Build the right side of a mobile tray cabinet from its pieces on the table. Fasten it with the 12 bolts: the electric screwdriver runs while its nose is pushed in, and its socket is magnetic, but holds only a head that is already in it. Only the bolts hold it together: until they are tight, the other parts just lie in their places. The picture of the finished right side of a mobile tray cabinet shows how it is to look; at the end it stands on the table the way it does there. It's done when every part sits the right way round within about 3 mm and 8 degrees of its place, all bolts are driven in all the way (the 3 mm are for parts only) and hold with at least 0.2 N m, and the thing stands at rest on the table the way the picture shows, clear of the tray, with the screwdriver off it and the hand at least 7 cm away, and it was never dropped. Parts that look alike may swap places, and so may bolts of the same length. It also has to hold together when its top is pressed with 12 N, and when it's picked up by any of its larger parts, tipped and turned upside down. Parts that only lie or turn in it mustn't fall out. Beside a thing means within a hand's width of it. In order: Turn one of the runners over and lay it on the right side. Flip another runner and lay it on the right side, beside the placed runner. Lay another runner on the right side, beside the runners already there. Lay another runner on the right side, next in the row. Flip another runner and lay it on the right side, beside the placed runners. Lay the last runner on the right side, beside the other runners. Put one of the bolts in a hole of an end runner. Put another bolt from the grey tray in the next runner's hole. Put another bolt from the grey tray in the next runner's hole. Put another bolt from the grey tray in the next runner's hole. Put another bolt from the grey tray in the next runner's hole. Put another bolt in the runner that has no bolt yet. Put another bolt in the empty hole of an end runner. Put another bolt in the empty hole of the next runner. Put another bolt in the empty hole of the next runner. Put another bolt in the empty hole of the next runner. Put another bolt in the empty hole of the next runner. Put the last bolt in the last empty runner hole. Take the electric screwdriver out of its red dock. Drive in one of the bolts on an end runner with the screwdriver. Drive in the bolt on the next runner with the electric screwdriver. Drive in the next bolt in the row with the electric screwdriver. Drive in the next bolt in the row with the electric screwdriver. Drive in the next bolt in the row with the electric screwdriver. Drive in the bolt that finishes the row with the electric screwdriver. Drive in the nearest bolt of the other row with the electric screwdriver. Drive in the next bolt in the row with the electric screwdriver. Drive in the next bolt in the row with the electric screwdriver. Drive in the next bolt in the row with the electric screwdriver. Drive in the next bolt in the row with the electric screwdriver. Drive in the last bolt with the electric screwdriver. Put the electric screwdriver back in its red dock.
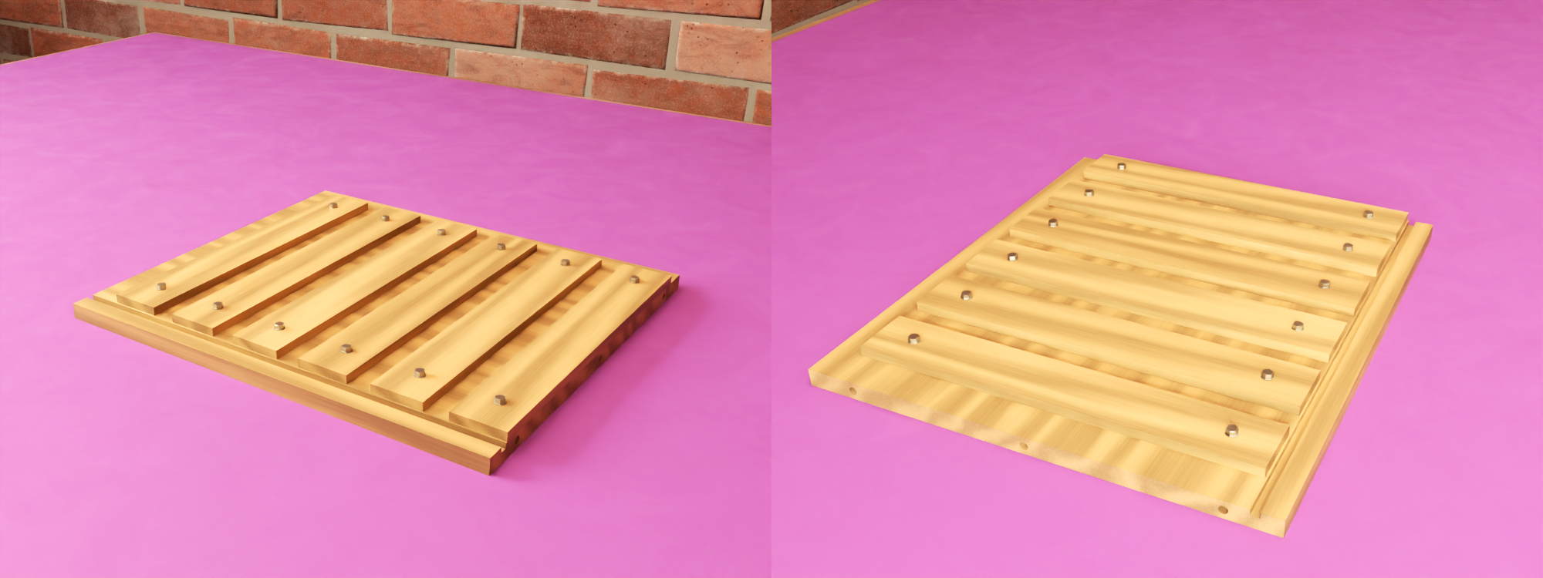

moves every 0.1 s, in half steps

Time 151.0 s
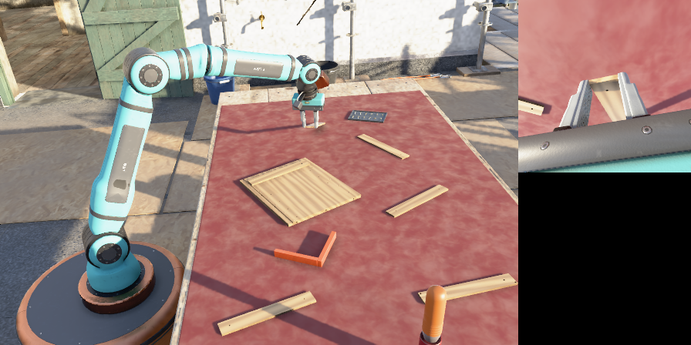C529 R531686661505599516404500529034

R490600471470500508500
R493582481482500504500
R495562489
R496540496
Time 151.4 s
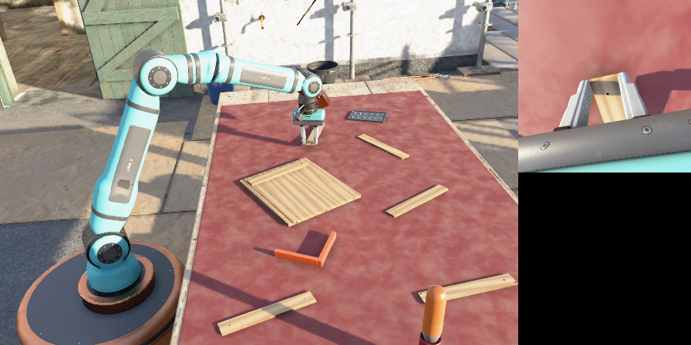C529 R530702657501600500404501529034

R496528500
R498514501
R498506501500500500514
R500502500500500500510
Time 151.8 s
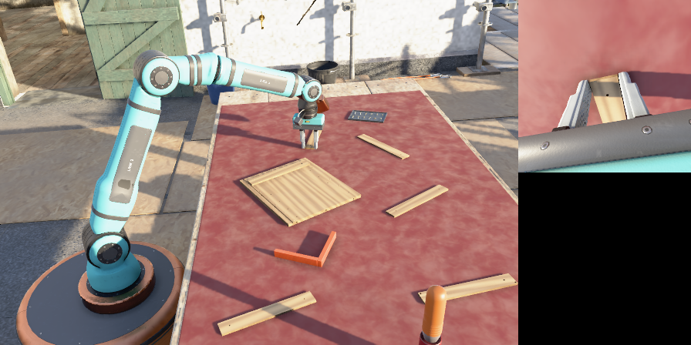C529 R530707657501600499404501529047

hold
hold
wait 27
R499496503
R504494518
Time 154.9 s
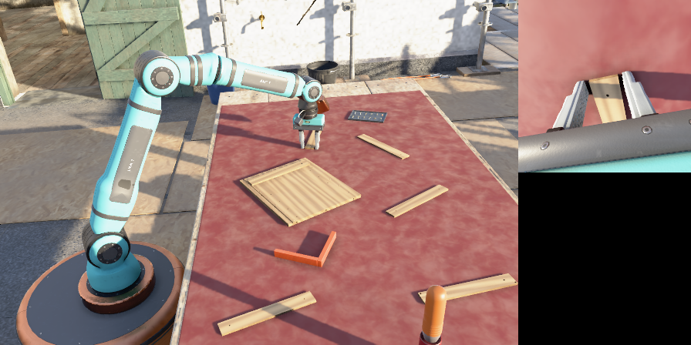C529 R530707657500600499404501529044

R512494539
R518494565
R521498579
R518498573
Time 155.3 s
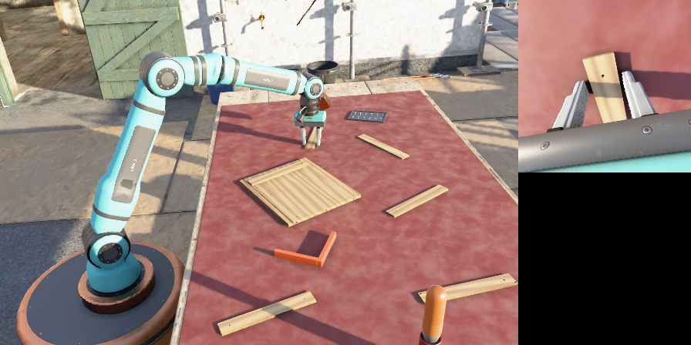C529 R532706663501600499404501529044

R515498553
R508498530
hold
R500496504
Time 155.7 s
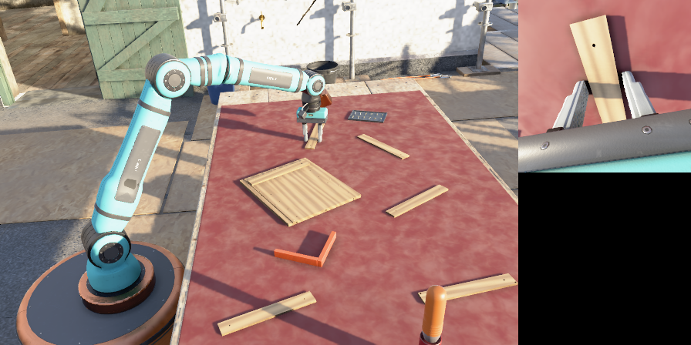C529 R534707672501600499404501529044

R500496500500500500503
hold
R499498498500500500487
hold
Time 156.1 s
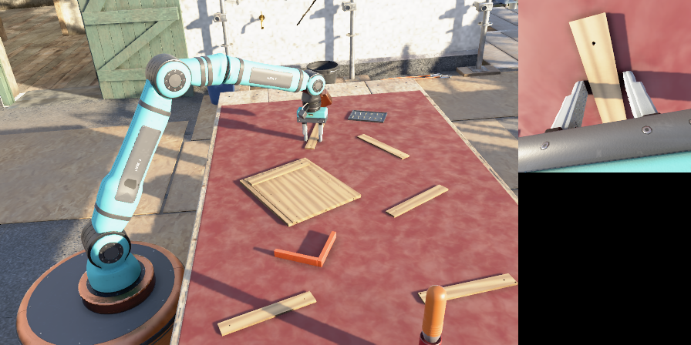C529 R535707672501600499404501529037

hold
R497496499500500500497
hold
R497496499500500500490
R499496498500500500490
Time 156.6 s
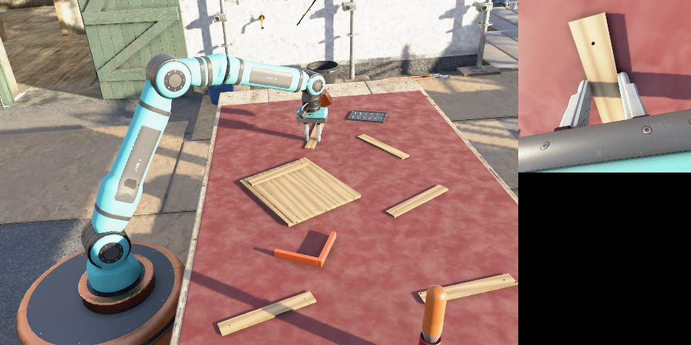C529 R534707672501600499404501529034

R499496498500500500490
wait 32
R496486496
R494474492502502499500
R485452474502508499500
R475438454502514499500
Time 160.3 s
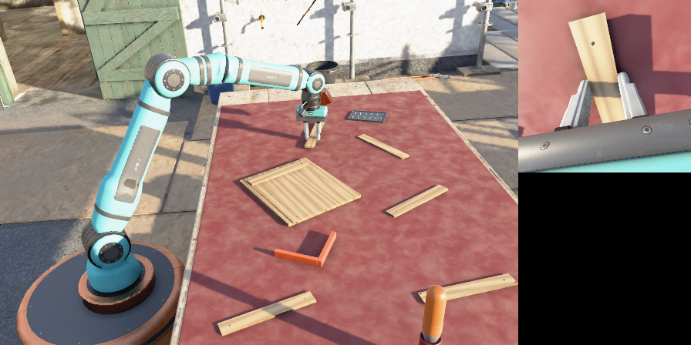C529 R534705672500600499404501530033

R460436424500520500500
R447444401500526500500
R435456382500532500500
R427466371500534500500
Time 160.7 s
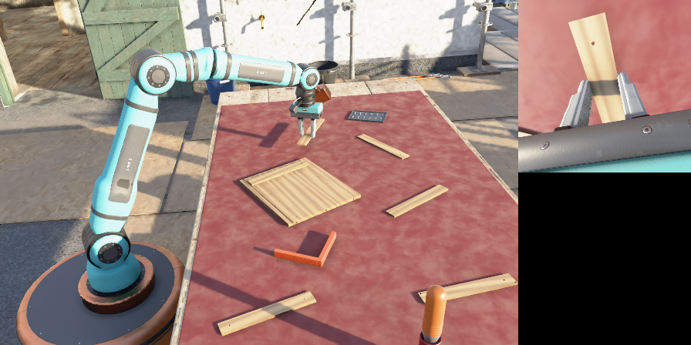C529 R527695658501600499409501542033

R425474365498536501500
R423478362498536501500
R425480361498536501500
R427478360500536500500
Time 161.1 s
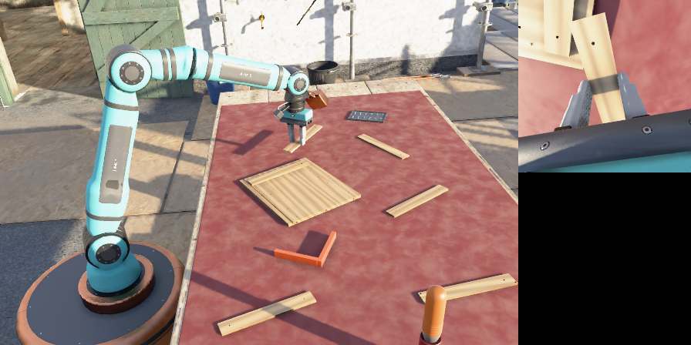C529 R516692637500600499419501559033

R427478362500536500500
R425478361500536500500
R426480363498536501500
R428478364498536501500
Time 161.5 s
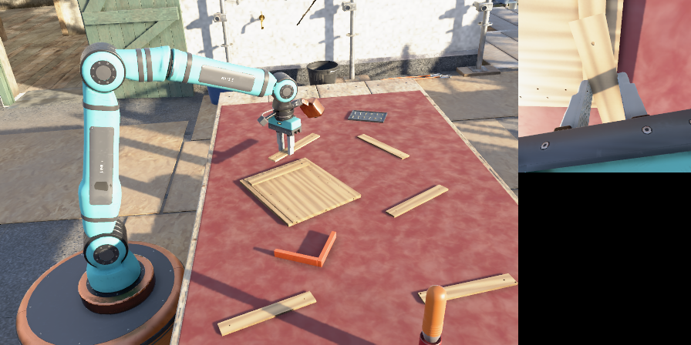C529 R505689616500600500432500573033

R431474369498536501500
R432472375498534501500
R443476399497528499500
R459484426497520499500
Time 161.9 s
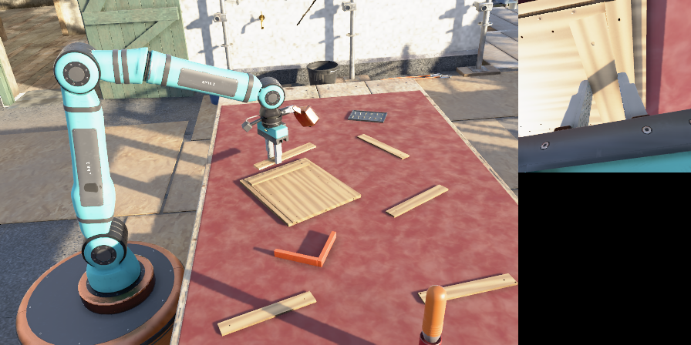C529 R495686596500600500447500585033

R476492456
R489498477
R495498489500502500500
hold
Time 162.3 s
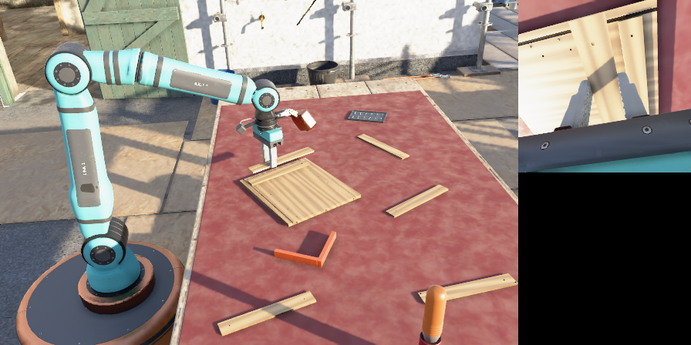C529 R492685591500600499451501587033

hold
hold
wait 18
R497500499
R500508500
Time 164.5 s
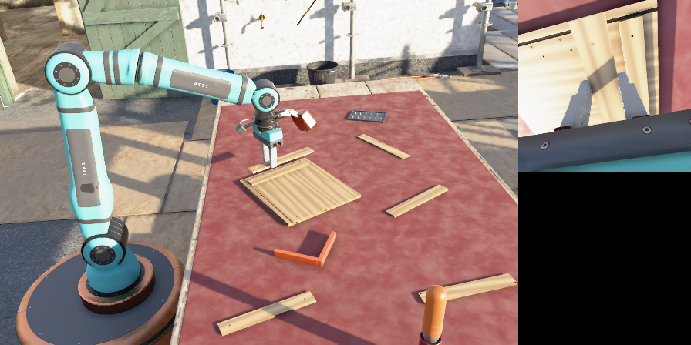C529 R492685590500600499451501587033

R504520503
R507540505
R510558506
R511570508
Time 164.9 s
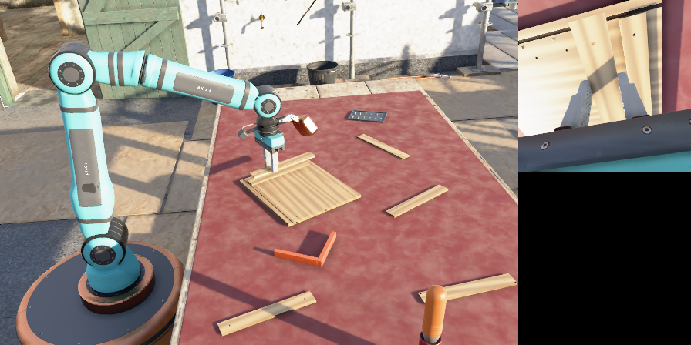C529 R493692591500600499451501587033

R511570508
R509556505
R505538502
R502522499
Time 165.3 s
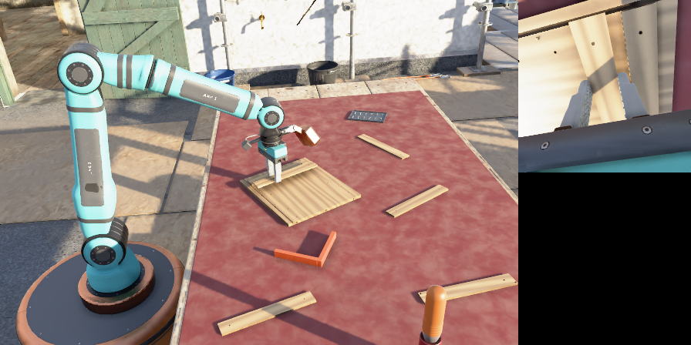C529 R495701592500600499451501587033

R502512499
R500504500
hold
hold
hold
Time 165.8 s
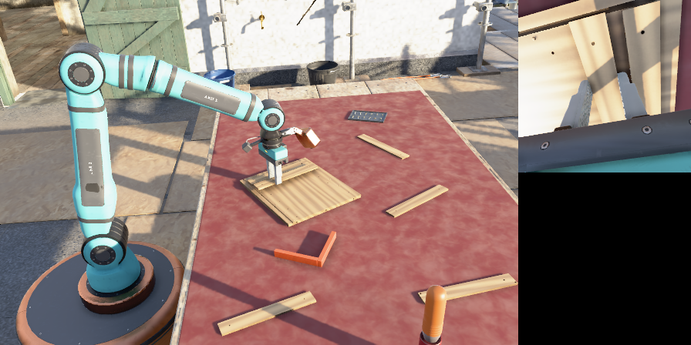C529 R495702592500600499451501587033

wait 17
R500498500
R500502500
R502504499
R502508499
R502508499
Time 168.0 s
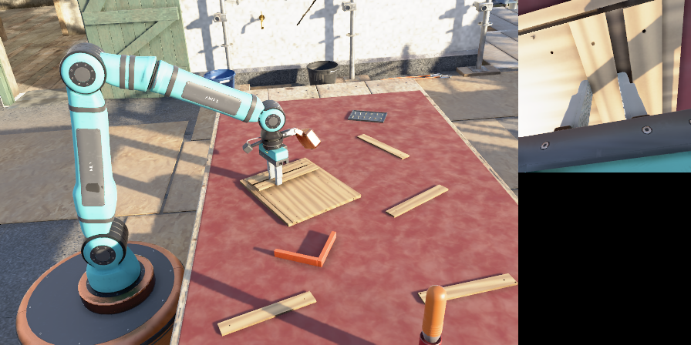C529 R495703592500600499451501587033

R500508500
R500508500
hold
R500504500
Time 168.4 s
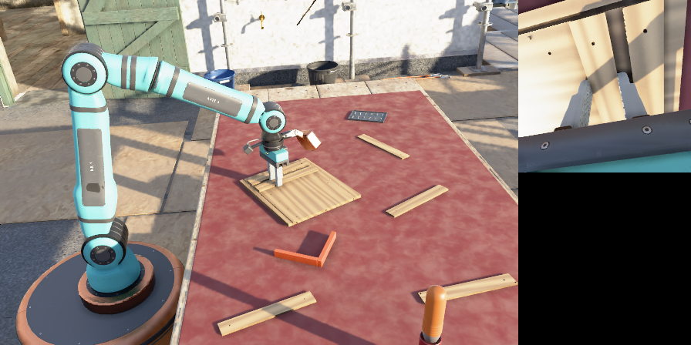C529 R495704592500600499451501587033

hold
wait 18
R499500498500500500504
hold
R501498497500500500515
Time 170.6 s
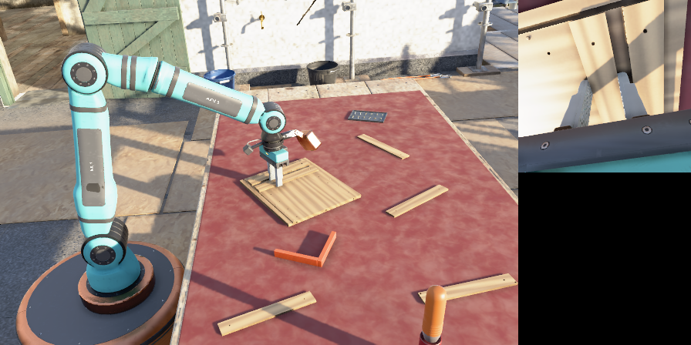C529 R495704592500600499451501587033

R501498497500500500507
hold
hold
R497496499
R498494501
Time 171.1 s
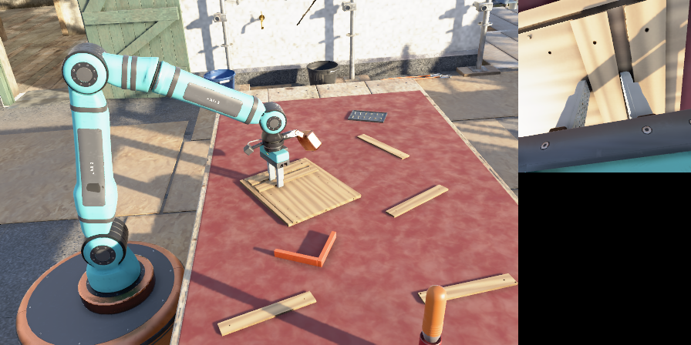C529 R496704592500600499451501587040

R496482500
R494462501
R489436496
R486410489
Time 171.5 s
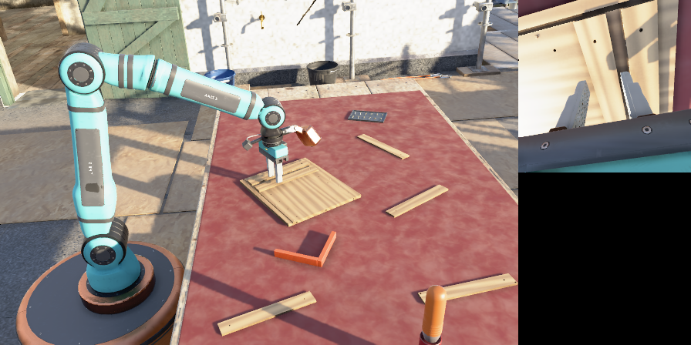C529 R495698592500600499451501587040

R482404486
R483416488
R486440494
R489466496
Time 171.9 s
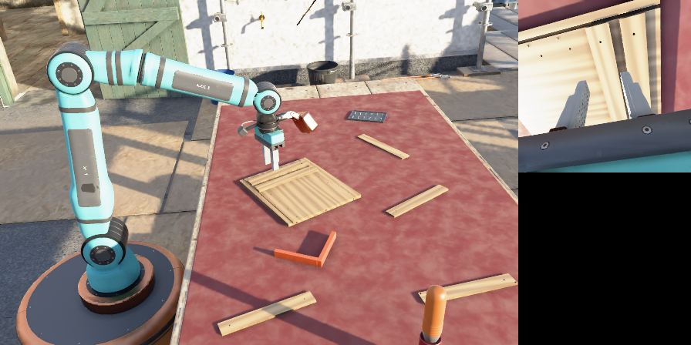C529 R493686590500600499451501587040

R495482498
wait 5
R497498499
hold
hold
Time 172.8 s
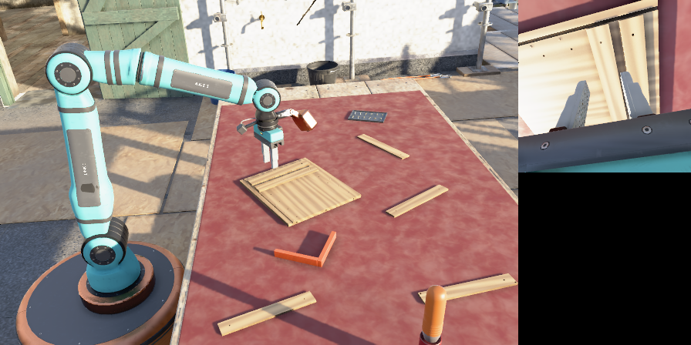C529 R492685590500600499452501587040

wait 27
R497496495499500498506
R493496481
R489496459500500500504
R484496423500502500500
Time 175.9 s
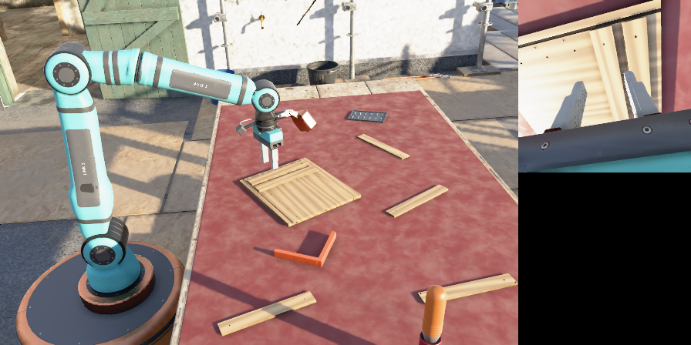C529 R492685588500600499452501587048

R479494390500502500505
R477492367500504500500
R475488354500504500505
R473488350
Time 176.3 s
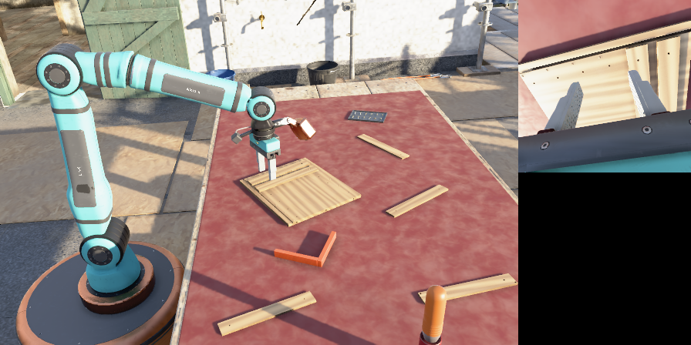C529 R489684573500600499453501588058

R472488349498504501503
R472490349
R472492349498504501503
R471492347
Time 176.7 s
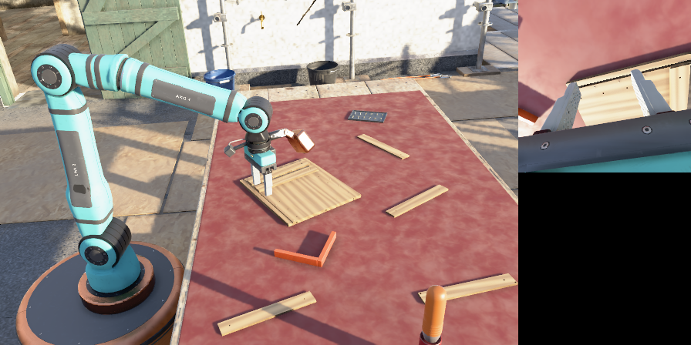C529 R485683547500600500455500589064

R470490348497504499503
R471490345497504499500
R471492347497504499503
R470492350498504501500
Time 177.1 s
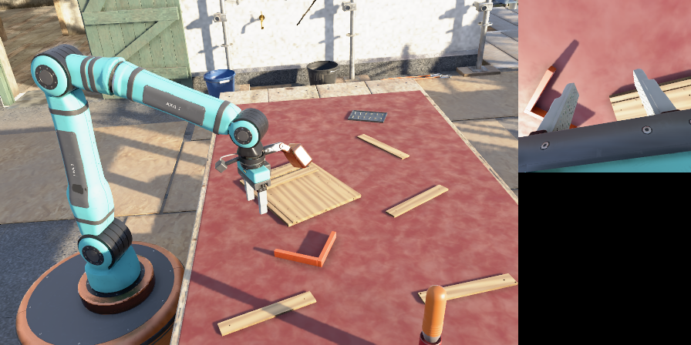C529 R482682526500600500456500590070

R471492351
R471488351498504501500
R473488350498504501504
R474488348
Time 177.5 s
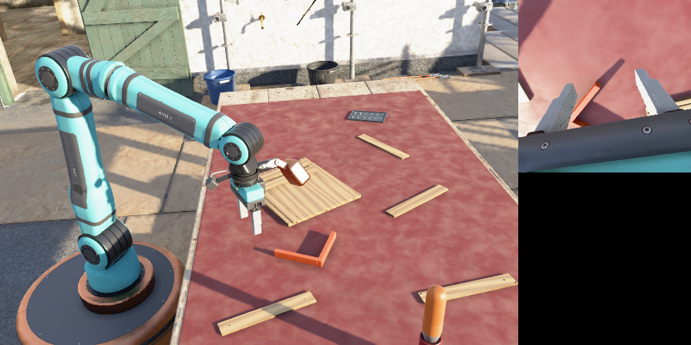C529 R477680500500600500458500591074

R475488345498504501500
R472492344
R471494345498504501500
R471496347
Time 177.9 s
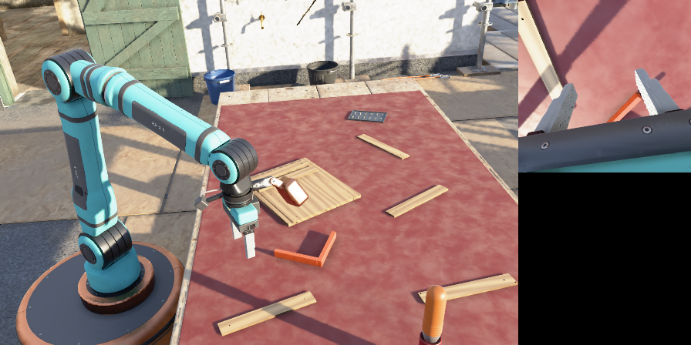C529 R474679479499600500460500592074

R473494350497504499504
R475494354
R476492365498504501500
R481494393
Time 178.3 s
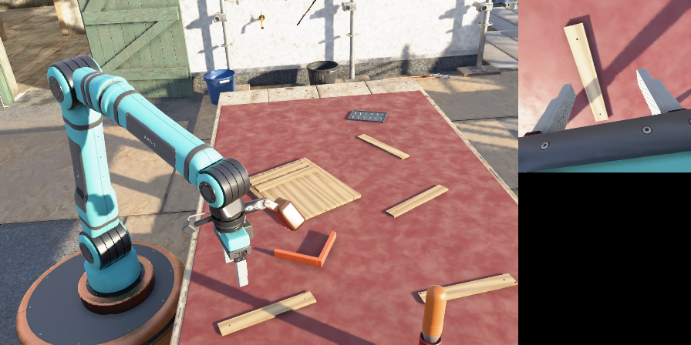C529 R470679453500600500462500592078

R486494427
R493494459
R495494480
R498496492497500499503
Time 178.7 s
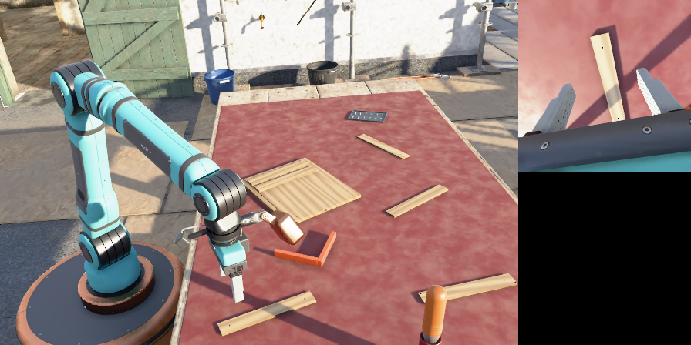C529 R468678444499600500463500593078

hold
R498496501497500499494
R498498501500500500500
hold
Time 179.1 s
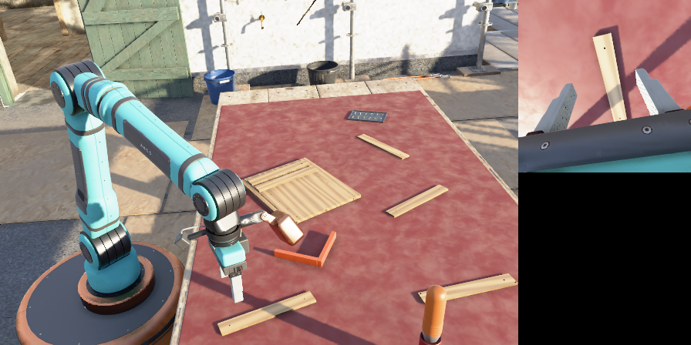C529 R468678443499600499463501593075

hold
hold
hold
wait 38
R500504504500500500496
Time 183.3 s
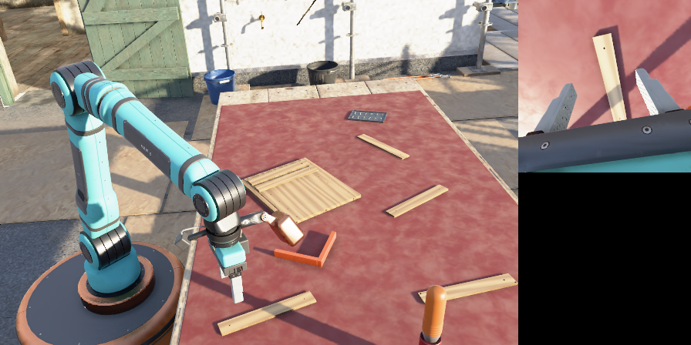C529 R468678443499600499463500593075

R504516504
R513540509500500500487
R522572514
R529596519500502500489
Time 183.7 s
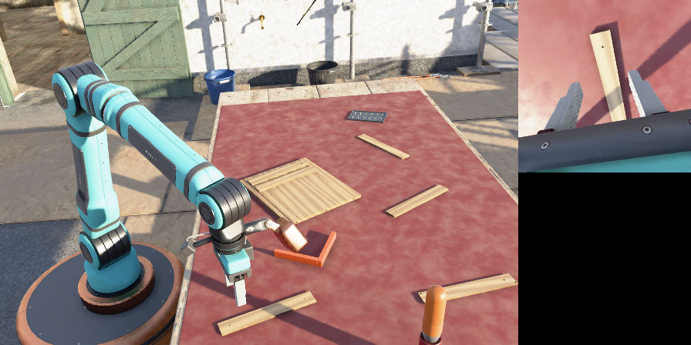C529 R471686444499600500463500593049

R533608517
R530602516500502500497
R524586513
R512564510
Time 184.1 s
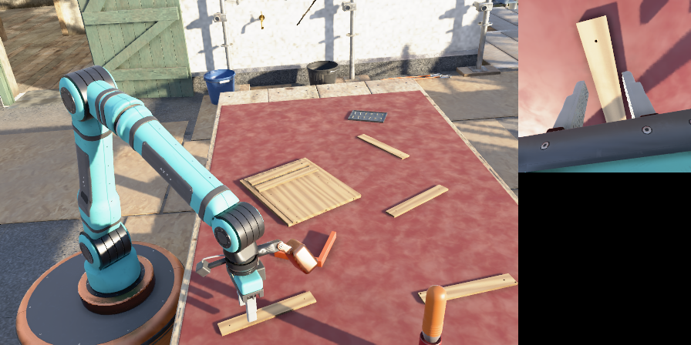C529 R475701446499600500463500593044

R505542506499500498500
R500526504
R497514504
R496508502
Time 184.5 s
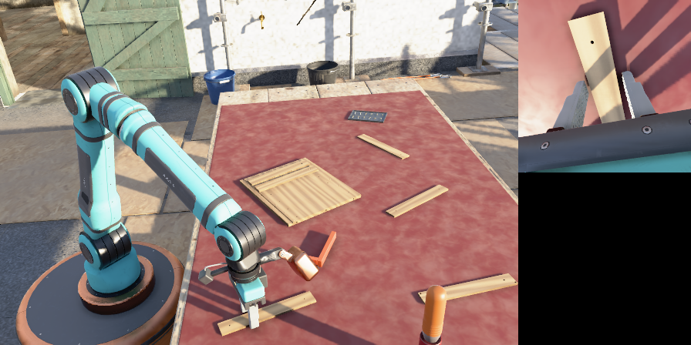C529 R476706447499600499463500593044

R498504501
R498502501
R499500503
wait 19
R498496501
hold
R498494501
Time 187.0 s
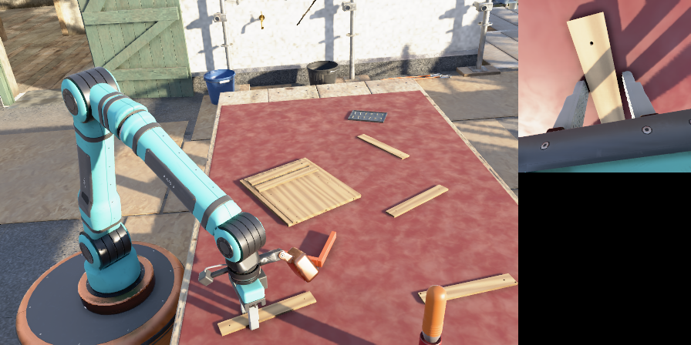C529 R476707447499600500463500593044

R500494500500500500497
hold
R500496500500500500488
R498496501
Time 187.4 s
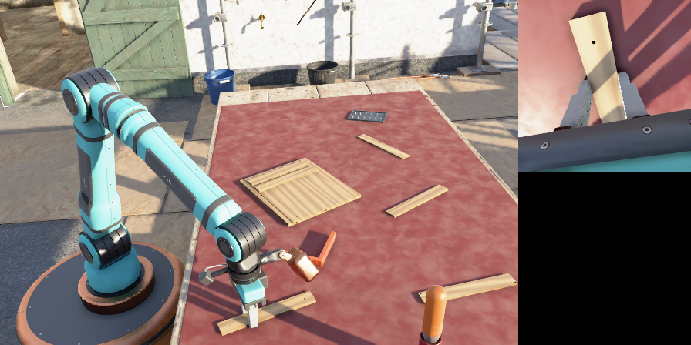C529 R476707447499600500463500593034

R498496501500500500490
hold
R498496501500500500490
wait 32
R499490503
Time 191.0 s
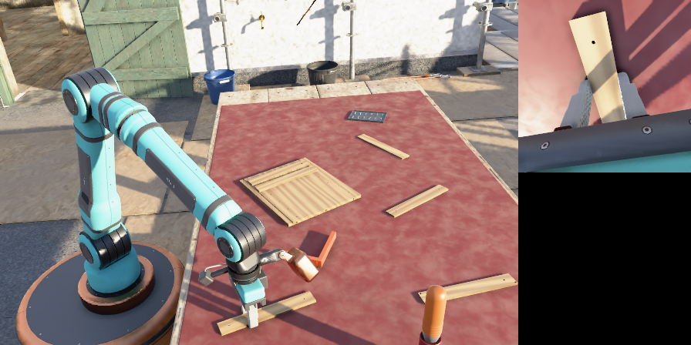C529 R476707447499600500463500593033

R498478505
R499456512
R503434523
R507426546
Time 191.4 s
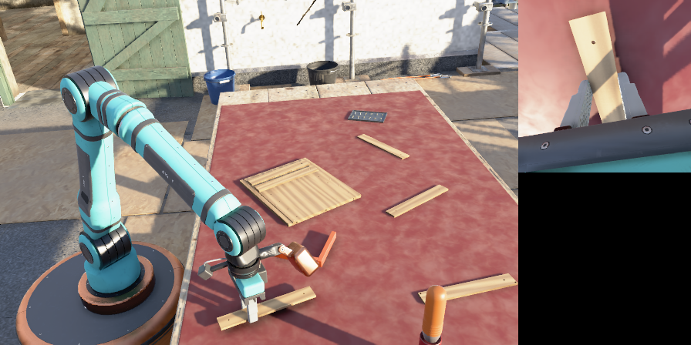C529 R476702448499600500463500593033

R512428574500498500500
R517438603500496500500
R523446623
R527456636500496500500
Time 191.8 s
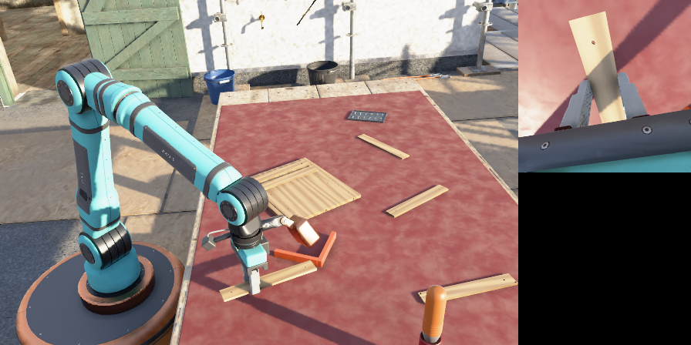C529 R478692461499600499462501593033

R528464642500496500500
R527468645
R522472645502496499500
R522472643502496499500
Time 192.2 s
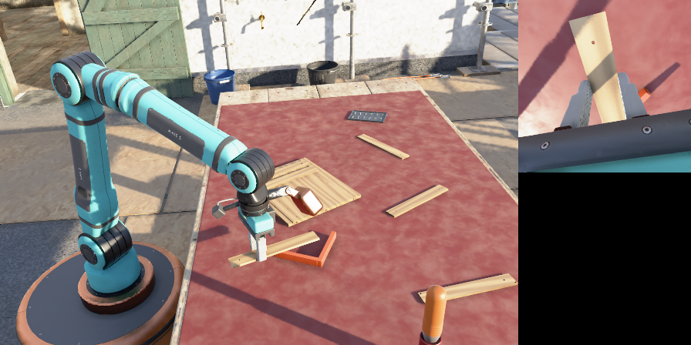C529 R483687483499600498460501592033

R520474644502496499500
R521478648502496499500
R525482650502496499500
R522484650502496499500
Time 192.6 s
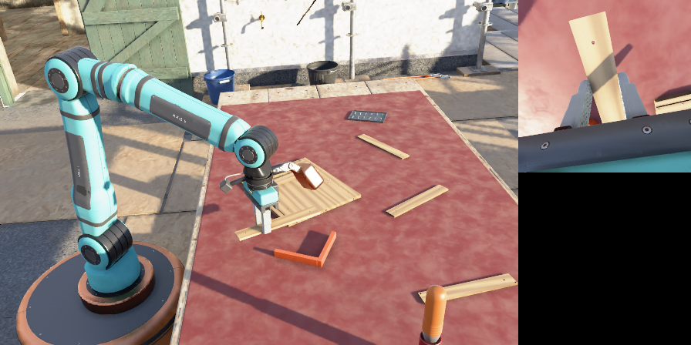C529 R486683505499600498458501591033

R521486646502496499500
R521486641502496499500
R524486640502496499500
R525490641502496499500
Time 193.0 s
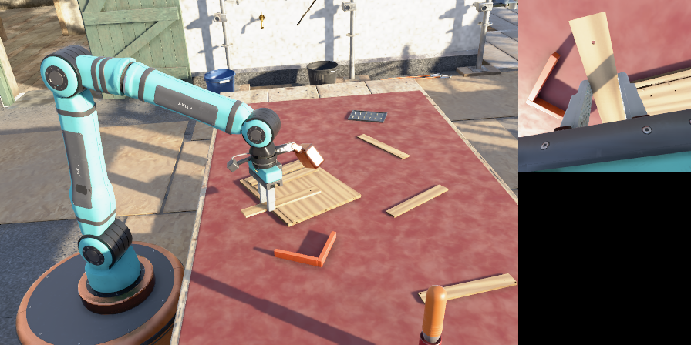C529 R490682527499600498456501590033

R525494646502496499500
R524496649502496499500
R522498650502496499500
R522496645502496499500
